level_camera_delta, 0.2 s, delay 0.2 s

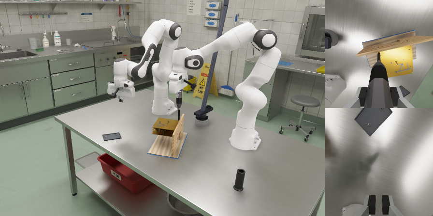R -262 660 1692, 0 100 0, -92 0 39, 10. L 117 545 1526, 2 100 0, -47 1 -88, 33. Camera 858, 1 39 92, 100 -3 0

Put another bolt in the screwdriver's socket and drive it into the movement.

R500500500 L507499498500500504467
